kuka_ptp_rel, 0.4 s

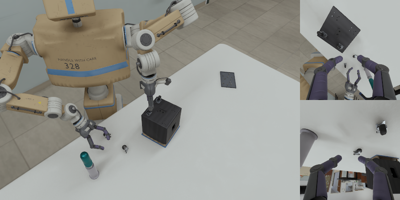R joints 87 11 -117 105 -25 -29 16, 382 48 82, 31 57 -76, -88 47 -1, 42, tips 0 -30 146, 0 29 147. L joints 143 36 -123 115 -74 36 -18, 349 282 308, 0 1 -100, 100 0 0, 37, tips 0 27 146, 0 -27 147. Torso joints 489. Base. Camera 951 218 1038, -65 7 -76, 13 99 -2

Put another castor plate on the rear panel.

R: PTP_REL {A1 -2.70, A2 -0.76, A3 -0.23, A4 -2.28, A5 3.40, A6 -0.72, A7 -2.21}
R: GRIP(42.2)
L: GRIP(36.8)
